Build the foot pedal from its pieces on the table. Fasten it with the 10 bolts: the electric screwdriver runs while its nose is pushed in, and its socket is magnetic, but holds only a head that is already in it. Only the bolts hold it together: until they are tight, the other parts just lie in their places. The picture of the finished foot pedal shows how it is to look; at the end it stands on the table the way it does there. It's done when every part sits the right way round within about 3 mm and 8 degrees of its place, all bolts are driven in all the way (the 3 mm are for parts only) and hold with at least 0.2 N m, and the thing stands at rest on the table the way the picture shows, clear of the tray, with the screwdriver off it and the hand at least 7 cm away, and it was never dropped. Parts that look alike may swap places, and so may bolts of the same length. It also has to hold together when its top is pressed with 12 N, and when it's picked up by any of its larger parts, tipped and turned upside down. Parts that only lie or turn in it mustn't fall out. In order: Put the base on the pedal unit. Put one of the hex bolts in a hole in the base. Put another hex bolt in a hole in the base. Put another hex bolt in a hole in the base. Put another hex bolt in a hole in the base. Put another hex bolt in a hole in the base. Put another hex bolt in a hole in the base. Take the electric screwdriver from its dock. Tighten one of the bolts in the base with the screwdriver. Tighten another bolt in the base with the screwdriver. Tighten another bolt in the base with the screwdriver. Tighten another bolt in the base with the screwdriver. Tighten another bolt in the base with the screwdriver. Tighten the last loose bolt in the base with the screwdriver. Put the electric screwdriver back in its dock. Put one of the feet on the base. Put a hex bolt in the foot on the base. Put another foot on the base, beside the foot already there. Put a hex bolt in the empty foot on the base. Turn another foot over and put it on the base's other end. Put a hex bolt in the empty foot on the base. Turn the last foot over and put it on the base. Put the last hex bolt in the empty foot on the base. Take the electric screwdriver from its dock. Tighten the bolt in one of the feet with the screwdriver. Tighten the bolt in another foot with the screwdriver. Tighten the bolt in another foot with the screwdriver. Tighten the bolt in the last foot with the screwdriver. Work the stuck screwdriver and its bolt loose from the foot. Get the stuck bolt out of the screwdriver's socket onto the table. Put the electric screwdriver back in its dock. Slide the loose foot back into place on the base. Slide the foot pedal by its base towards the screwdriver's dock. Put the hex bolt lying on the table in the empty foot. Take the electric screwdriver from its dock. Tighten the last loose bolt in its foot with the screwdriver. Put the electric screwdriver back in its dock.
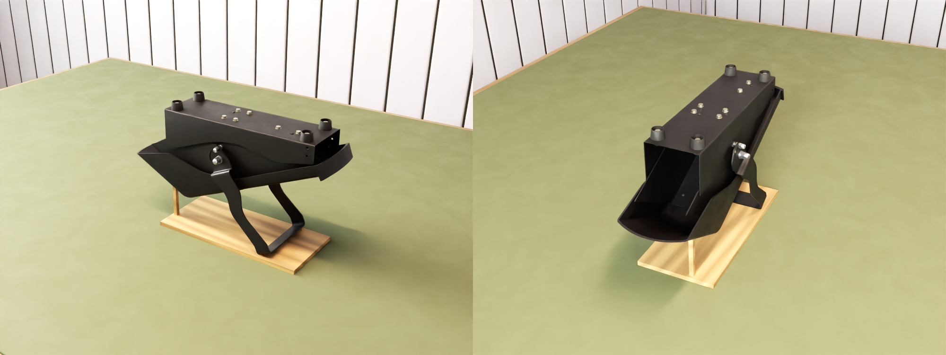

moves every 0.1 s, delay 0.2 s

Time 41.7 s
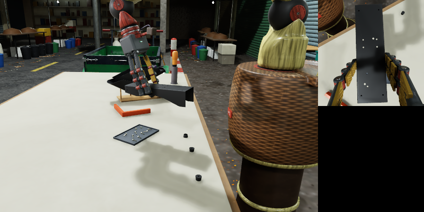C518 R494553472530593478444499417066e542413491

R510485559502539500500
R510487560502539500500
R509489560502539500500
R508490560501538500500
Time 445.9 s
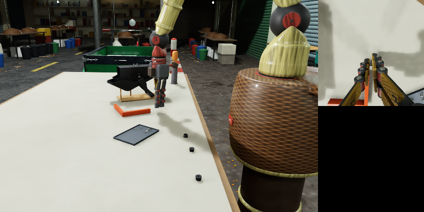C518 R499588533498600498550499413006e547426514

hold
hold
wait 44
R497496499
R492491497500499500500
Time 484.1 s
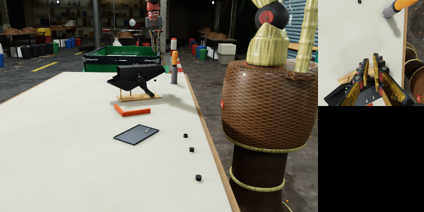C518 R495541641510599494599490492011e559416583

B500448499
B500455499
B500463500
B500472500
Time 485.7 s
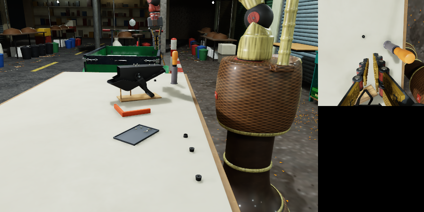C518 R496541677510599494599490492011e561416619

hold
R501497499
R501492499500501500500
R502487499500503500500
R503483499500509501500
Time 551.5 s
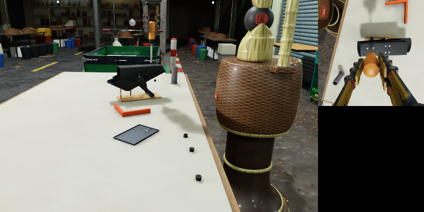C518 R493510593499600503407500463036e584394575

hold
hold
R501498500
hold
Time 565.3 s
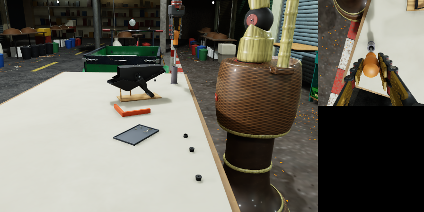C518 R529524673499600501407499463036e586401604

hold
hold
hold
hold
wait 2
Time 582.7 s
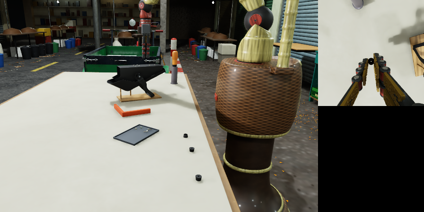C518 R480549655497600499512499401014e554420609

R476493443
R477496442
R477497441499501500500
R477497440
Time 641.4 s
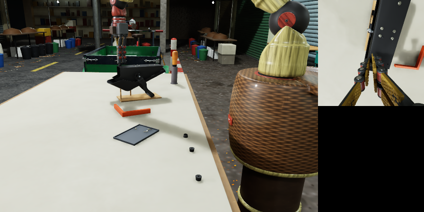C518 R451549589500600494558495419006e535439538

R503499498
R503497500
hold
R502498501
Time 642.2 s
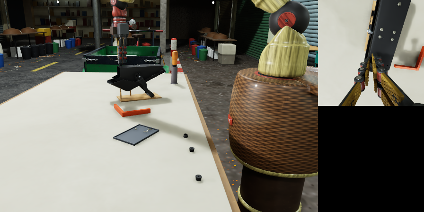C518 R451550589500600494558495419006e535439538

hold
R502500498
R503500498
hold
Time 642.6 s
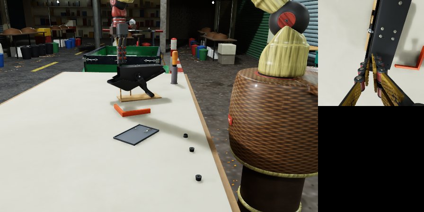C518 R451550589499600494558496419006e535440538

R502499498
hold
hold
hold
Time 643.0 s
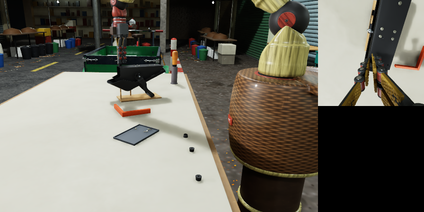C518 R451550589499600494558496419006e535439538

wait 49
R501498498
hold
R501498498500500500514
R501498498500500500505
hold
hold
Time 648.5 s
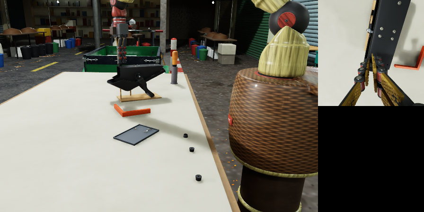C518 R451550588500600494558495419006e535439538

hold
R501498499
R501495499
R501489498
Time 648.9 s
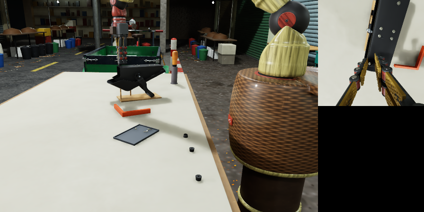C518 R451549588500600494558495419016e535439538

R502485497
R506484492
R511486485500500501517
R516491473
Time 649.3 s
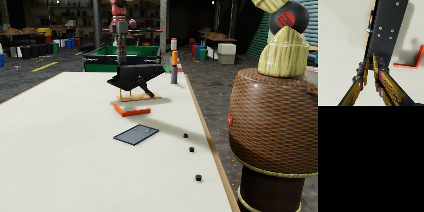C518 R451547588500600494558495419011e535438537

R521496461
R526501452
R529503449
R530503447500500499500
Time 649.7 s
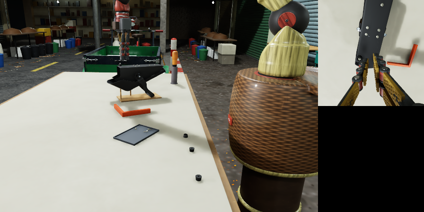C518 R456544579498600494559496419016e541429531

R531503446
R531504445500500499500
R531506446500500500500
R530509448
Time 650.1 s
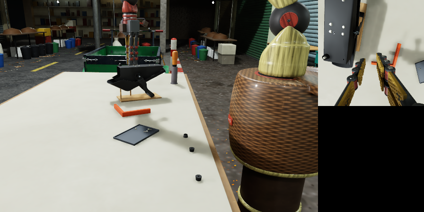C518 R467546558499600495558497419028e549418520

R529511449
R528513449500501499500
R528514449
R528516450
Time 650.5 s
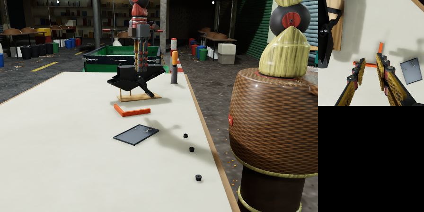C518 R479550537498600496558498419028e556412510

R528516451
R528516451
R527517451500500500500
R527519452
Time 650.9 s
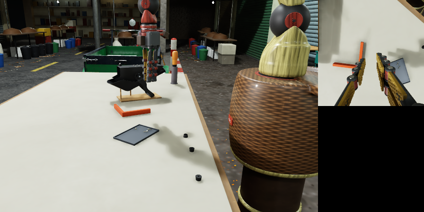C518 R489556517499600497558498418028e560409501

R528522453
R528522453
R528522452
R527522451
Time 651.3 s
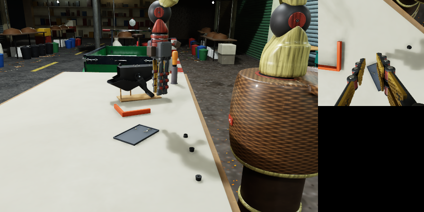C518 R500564497499600498558499418028e562409492

R527524452499500500500
R525523456
R523522462
R518518472499500500500
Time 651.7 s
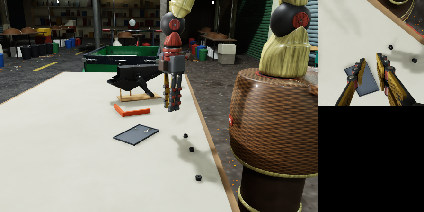C518 R510574477498600498558499418028e561412482

R512514482
R505508491
hold
hold
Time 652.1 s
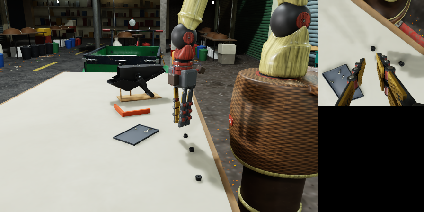C518 R518582465498600498558500418028e559416474

hold
hold
R501499501
hold
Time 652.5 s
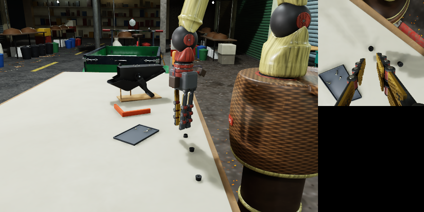C518 R518583464499600497558499418028e558417474

hold
hold
hold
hold
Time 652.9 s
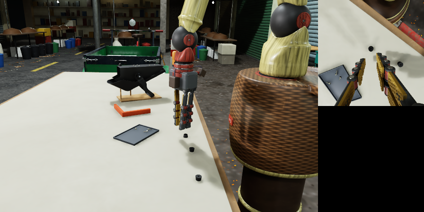C518 R518583464499600497558499418028e558417474

hold
hold
hold
hold
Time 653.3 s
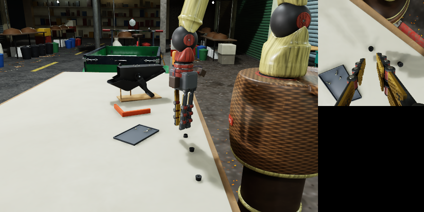C518 R518583464499600497558499418028e558417474

hold
hold
hold
hold
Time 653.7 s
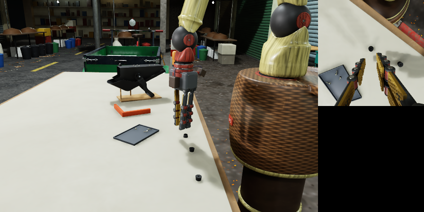C518 R518583464499600497558499418028e558417474

R503501502500500500503
R508510505
R513517509
R514518509
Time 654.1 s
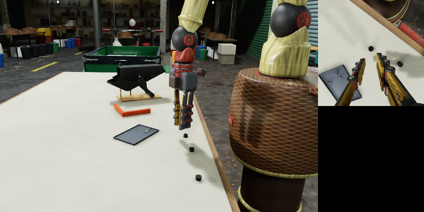C518 R518584464499600497558499418028e558417474

R510513507500500501495
R505509504
R502507502
R501505501500500500505
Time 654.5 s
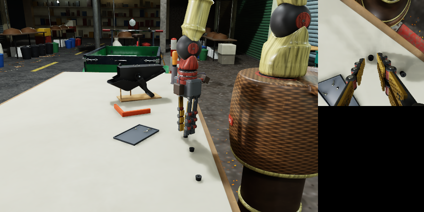C518 R522590467499600497558499418031e555421474

R501504500
R501503501
R501502501
hold
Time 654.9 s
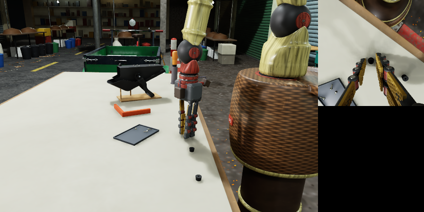C518 R523593467498600498558499418026e553423473

hold
R501498501500500500482
hold
hold
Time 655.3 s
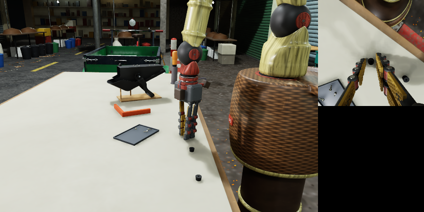C518 R523594467498600498558499418026e552424473

hold
hold
hold
hold
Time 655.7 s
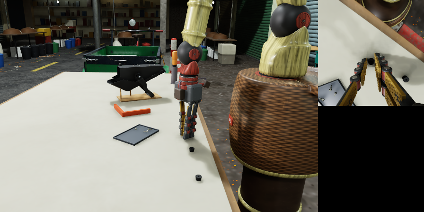C518 R523594467498600498558499418015e552424473

hold
hold
hold
hold
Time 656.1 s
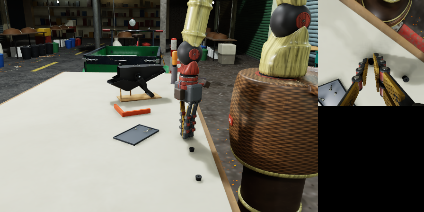C518 R523594467498600498558499418013e552424473

hold
R501496501
R501493500
R501490500
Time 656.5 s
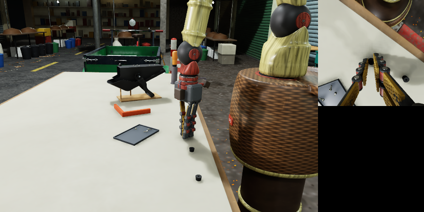C518 R523594467498600498558499418013e552424473

R501492500
hold
hold
hold
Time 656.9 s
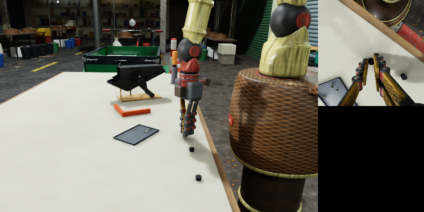C518 R523592467498600498558499418013e554422474

hold
hold
hold
hold
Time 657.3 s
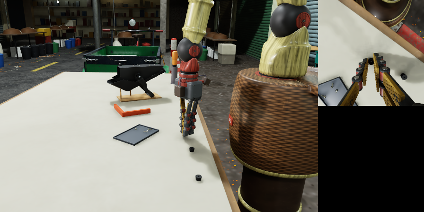C518 R523592467498600498558499418013e554422474

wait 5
R501497502
R499493505500499500500
R496487509500498500500
R490480518500496500500
R485475528500493500500
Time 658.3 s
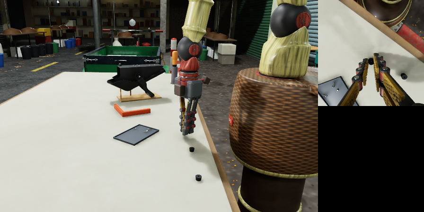C518 R522590468498600498558499419013e555421474

R479472538500491500500
R475472544500490500500
R471471547501489500500
R470471547501488500500
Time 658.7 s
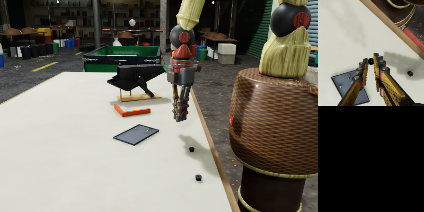C518 R516581479499600496566498425013e558416482

R469471547501488500500
R469472547501488500500
R469473547502488500500
R469475547502488500500
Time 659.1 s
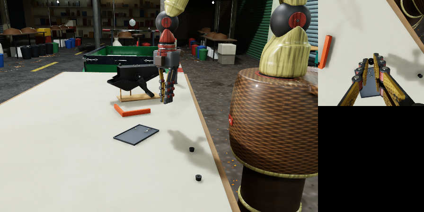C518 R503570498499600496577498436013e560412492

R470476547501488500500
R470477548501488501500
R470479549501488501500
R470481550501488500500
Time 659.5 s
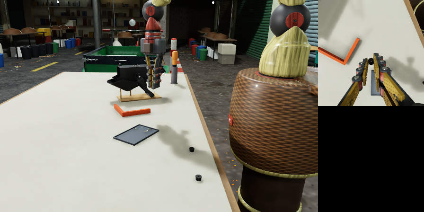C518 R491561516500600496586498450013e559411500

R470483550501488500500
R469484550501489500500
R469485549501489501500
R468485549501488501500
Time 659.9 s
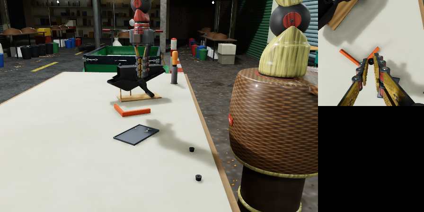C518 R478554536501600497594498465013e555413509

R468487548501488501500
R469488548501488500500
R470489547501489501500
R472489545501490501500
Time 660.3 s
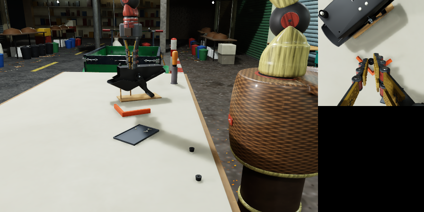C518 R465549555501600497598498480013e548419518

R477494537500491501500
R483499528501493501500
R491505516501496501500
R496505507501498501500
